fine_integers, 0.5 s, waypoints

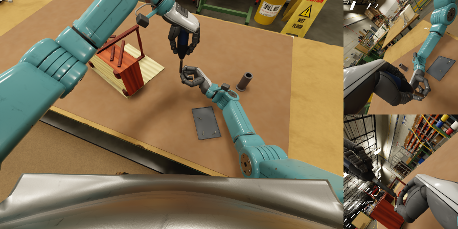R 548 -18 893, -8 98 15, 100 8 0, 0, tips 18 40 105, 19 53 107, 7 45 63. L 551 -33 1015, 5 -3 -100, -1 100 -3, 25, tips 19 -18 124, 25 -59 125, 6 -57 125. Base. Camera 127 1 1356, 46 1 -89, 2 -100 0
54752,-1826,89343,-10374,-11349,-12129,0,1825,4019,10546,1909,5276,10699,670,4482,6283,55113,-3278,101451,-228,30909,-465,2475,1870,-1799,12444,2465,-5855,12539,635,-5693,12525,0,0,0

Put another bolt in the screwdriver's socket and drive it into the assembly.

54721,-1842,89359,-10374,-11354,-12129,0,1852,4492,10226,2013,4706,10442,669,4460,6298,55346,-3140,101420,-4851,30490,-303,988,1916,-3295,12164,2263,-5168,12313,524,-4859,12108,-1,36,0
